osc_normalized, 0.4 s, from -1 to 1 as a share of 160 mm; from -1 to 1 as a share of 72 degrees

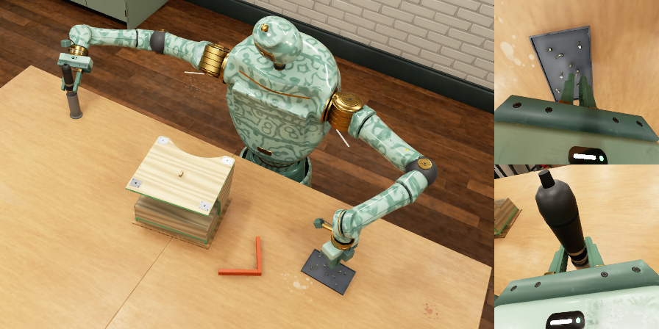R 378 -695 140, 83 30 -47, 34 -94 0, 32. L 506 402 34, 1 3 -100, -89 45 1, 10. Camera 1436 442 1442, -61 -24 -75, -45 89 8

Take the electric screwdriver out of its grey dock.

[-0.002, -0.009, 0.285, 0.000, 0.000, 0.000, 0.60, 0.000, 0.000, 0.000, 0.000, 0.000, 0.000, 0.81]
